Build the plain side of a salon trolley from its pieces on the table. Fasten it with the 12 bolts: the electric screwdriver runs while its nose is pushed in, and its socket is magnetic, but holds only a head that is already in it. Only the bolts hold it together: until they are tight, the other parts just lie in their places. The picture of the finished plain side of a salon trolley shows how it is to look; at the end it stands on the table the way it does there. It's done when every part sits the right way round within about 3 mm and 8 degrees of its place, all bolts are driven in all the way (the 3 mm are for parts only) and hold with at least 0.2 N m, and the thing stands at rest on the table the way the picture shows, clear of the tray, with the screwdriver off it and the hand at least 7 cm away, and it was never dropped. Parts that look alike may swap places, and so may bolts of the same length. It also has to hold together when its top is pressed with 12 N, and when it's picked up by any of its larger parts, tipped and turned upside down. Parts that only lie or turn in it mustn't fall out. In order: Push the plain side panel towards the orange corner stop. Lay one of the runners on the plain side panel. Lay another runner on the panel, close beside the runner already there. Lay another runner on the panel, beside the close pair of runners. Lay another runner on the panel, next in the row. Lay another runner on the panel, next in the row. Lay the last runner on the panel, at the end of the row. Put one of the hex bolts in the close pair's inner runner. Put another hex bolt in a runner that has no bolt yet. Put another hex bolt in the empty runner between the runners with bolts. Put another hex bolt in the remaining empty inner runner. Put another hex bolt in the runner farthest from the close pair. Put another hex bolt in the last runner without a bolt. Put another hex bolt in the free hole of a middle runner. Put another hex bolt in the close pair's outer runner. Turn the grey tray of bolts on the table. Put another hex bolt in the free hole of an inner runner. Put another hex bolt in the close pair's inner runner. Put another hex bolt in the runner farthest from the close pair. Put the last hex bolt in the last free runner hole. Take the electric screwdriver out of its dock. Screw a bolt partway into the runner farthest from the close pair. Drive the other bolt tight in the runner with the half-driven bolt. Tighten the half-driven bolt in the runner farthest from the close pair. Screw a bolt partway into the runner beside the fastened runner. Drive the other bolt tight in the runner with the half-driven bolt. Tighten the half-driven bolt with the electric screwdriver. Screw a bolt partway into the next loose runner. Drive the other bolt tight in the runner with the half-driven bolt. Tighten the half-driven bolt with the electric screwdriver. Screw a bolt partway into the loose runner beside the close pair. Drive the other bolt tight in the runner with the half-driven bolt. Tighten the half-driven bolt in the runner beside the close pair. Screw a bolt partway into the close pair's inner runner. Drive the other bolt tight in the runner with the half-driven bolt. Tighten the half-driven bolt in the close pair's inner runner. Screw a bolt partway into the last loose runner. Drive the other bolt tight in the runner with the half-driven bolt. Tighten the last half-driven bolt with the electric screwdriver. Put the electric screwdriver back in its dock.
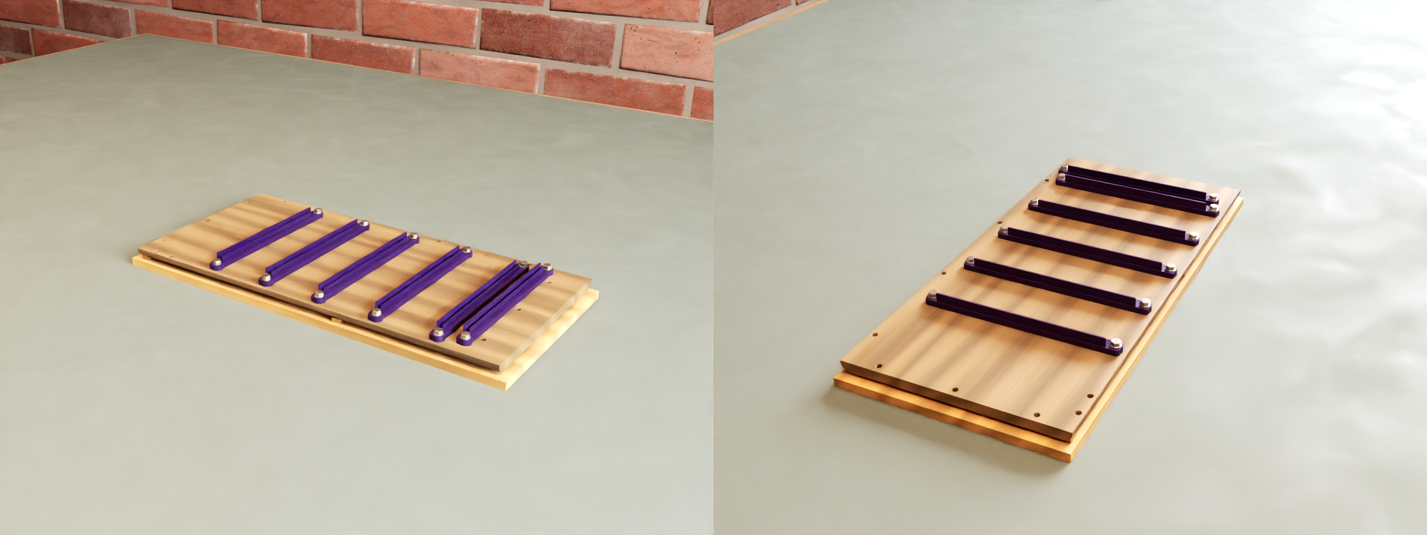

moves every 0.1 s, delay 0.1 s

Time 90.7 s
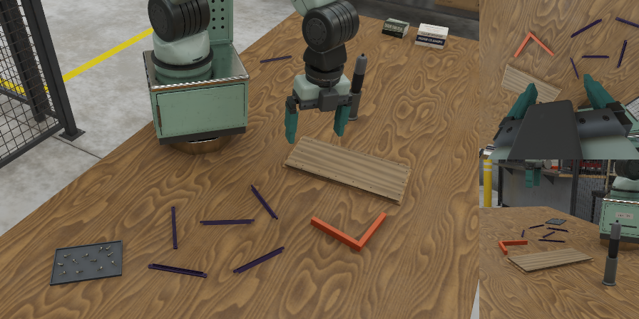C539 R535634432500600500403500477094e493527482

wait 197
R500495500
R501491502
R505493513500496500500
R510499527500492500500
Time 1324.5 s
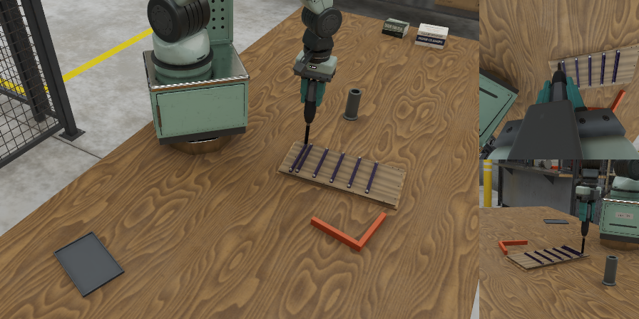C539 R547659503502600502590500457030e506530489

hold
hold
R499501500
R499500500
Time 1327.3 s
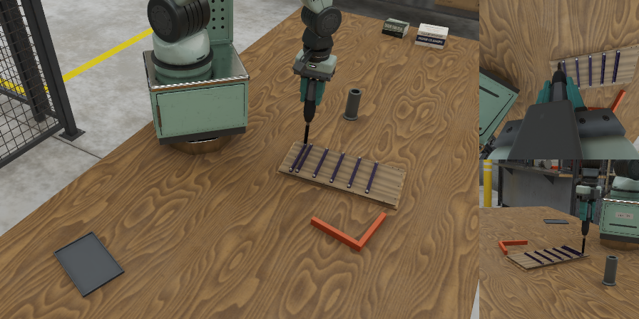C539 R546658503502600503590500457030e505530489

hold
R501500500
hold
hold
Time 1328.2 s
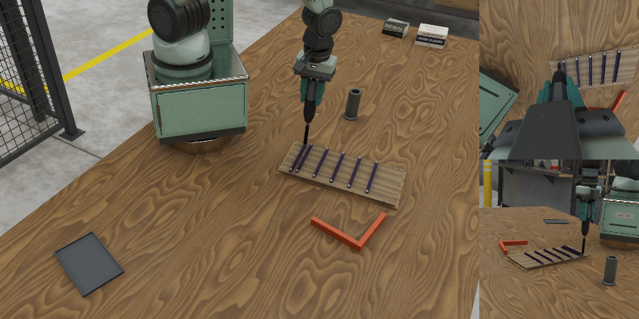C539 R546658503501600503590500457030e505530489

hold
R500501500
R500503500
hold
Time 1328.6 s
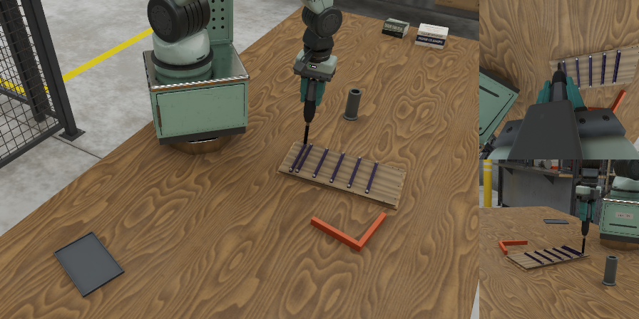C539 R546658503501600503590500457030e505530489

R500503500
hold
hold
hold
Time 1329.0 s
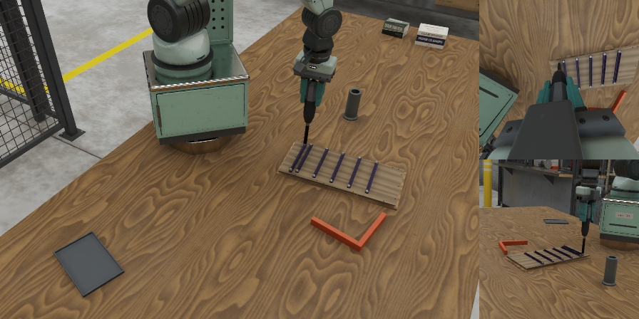C539 R546659503501600503590500457030e506530489

hold
hold
hold
hold
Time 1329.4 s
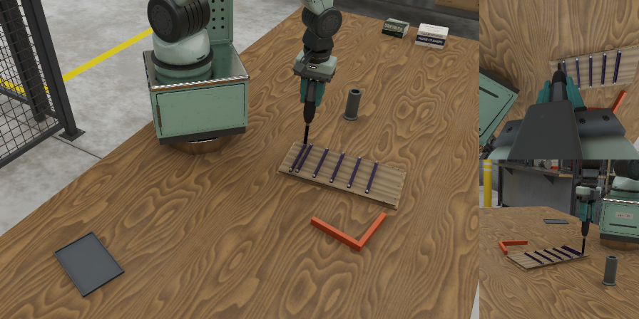C539 R546659503501600503590500457030e506530489

hold
hold
hold
hold
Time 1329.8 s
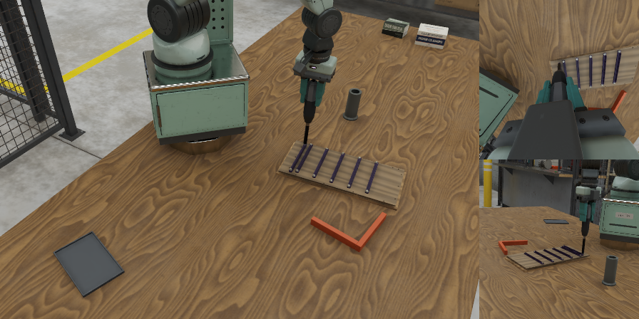C539 R546659503501600503590500457030e506530489

hold
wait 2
R500500500
R500499500
hold
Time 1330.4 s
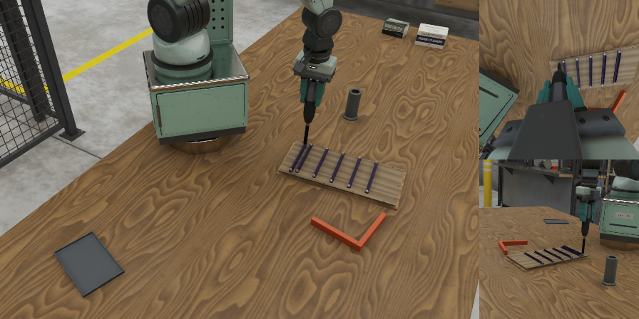C539 R546659503501600503590500457030e506530489

hold
hold
hold
hold
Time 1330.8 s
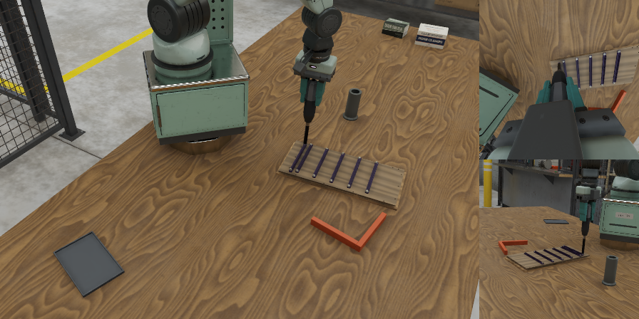C539 R546659503501600503590500457030e506530489

hold
hold
R501502500
R501505500
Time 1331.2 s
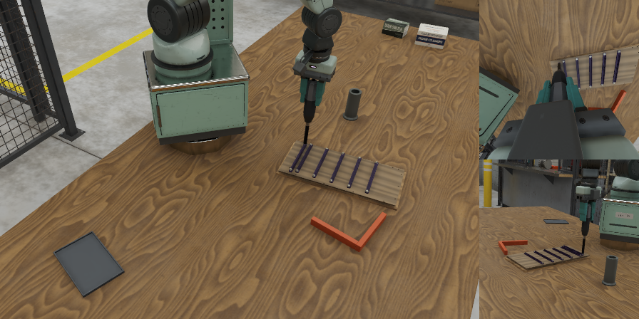C539 R546659503501600503590500457030e506530489

R500505499
hold
hold
R500503500
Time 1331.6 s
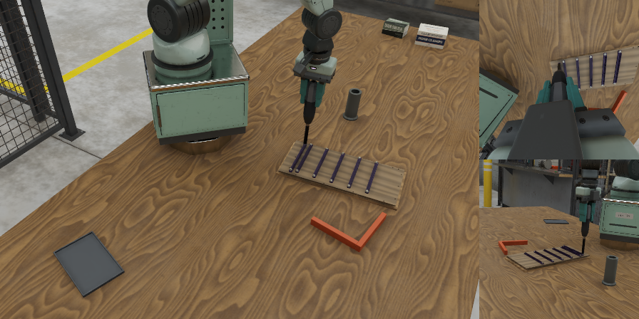C539 R546660503501600503590500457030e506531489

hold
hold
R500503500
R500504500
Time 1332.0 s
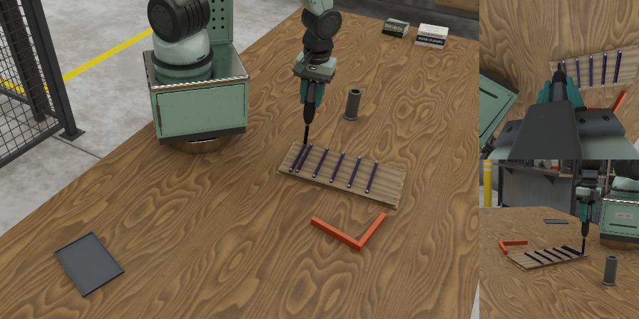C539 R546660503501600503590500457030e506531489

hold
hold
hold
hold
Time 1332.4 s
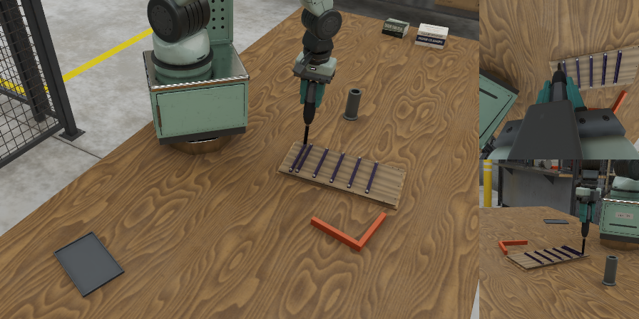C539 R546660503501600503590500457030e507531489

hold
hold
R500504500
hold
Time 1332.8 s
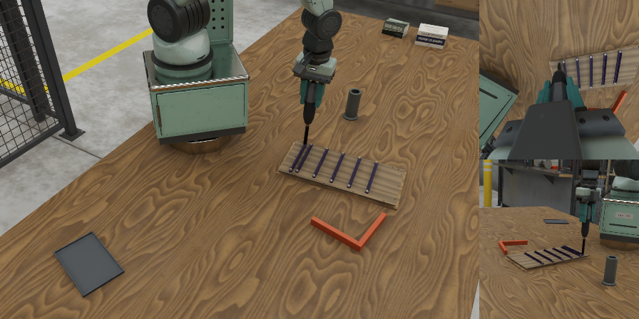C539 R546660503501600503590500457030e507531489

hold
hold
hold
hold
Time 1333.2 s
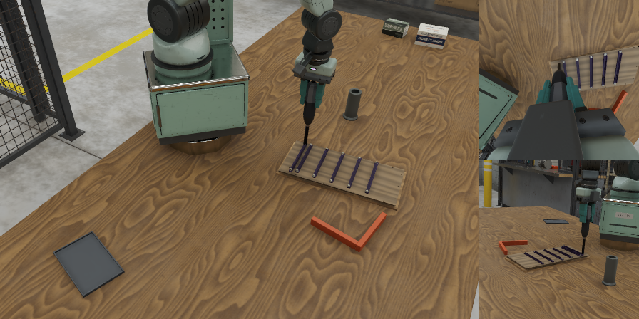C539 R546660503501600503590500457030e507531489

hold
hold
hold
R500504499
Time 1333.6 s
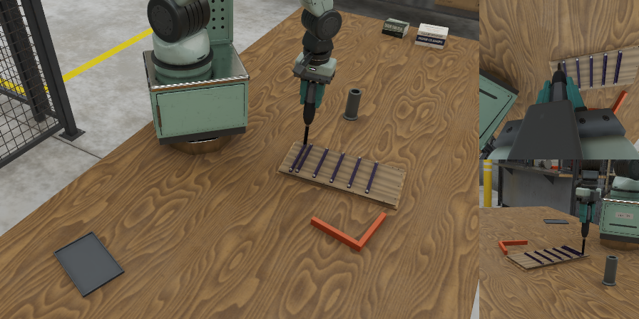C539 R546660503501600503590500457030e507531489

hold
hold
R500503500
hold
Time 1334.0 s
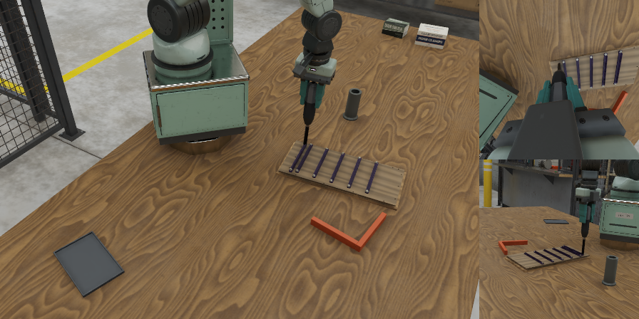C539 R546660503501600503590500457030e507531489

hold
hold
hold
hold
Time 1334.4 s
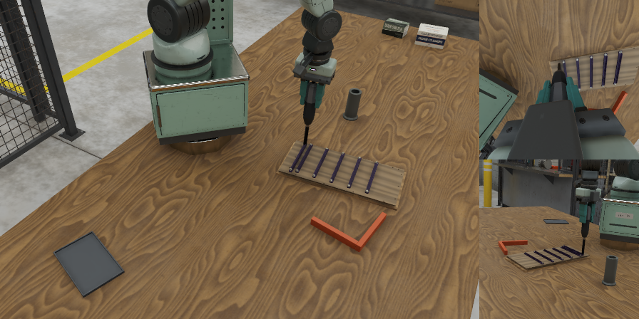C539 R546660503501600503591500458030e507531489

hold
hold
hold
hold
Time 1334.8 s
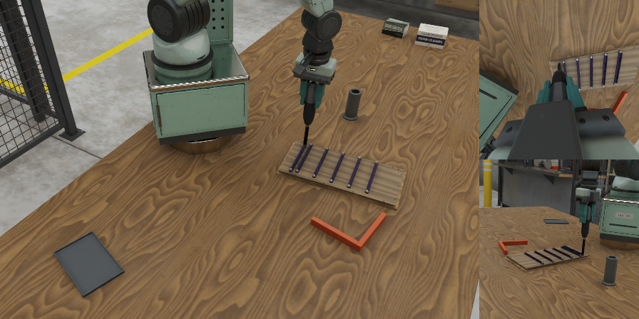C539 R546660503501600503590500457030e507531489

R502503500500500501500
R509503500500500507500
R516503500500500512500
R520504499501500515500
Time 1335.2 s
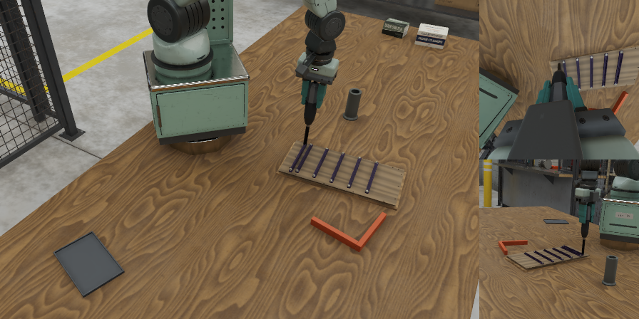C539 R548660503496600503590505458030e509533487

R523505499501500517500
R523507499501500518500
R520508499501500516500
R514507499501500510500
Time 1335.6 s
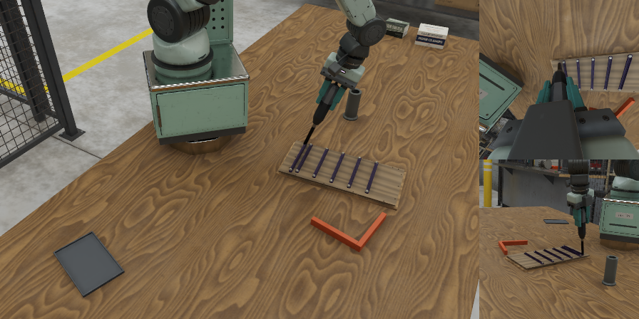C539 R558661503469595504586530458030e522546483

R508504500501500505500
hold
R501500500
R501497500
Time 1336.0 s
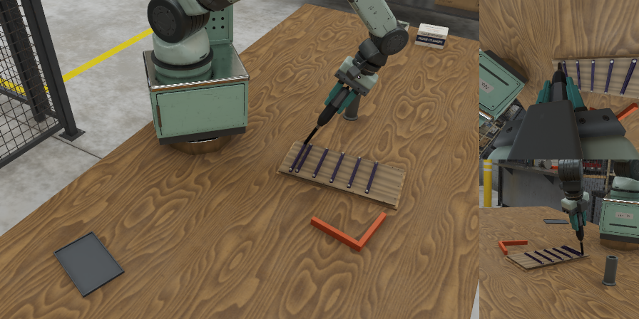C539 R561663503458590505581540458030e529554483

R500493501500500498500
R495489501499500495500
R490488499499500492500
R487490495500500492500
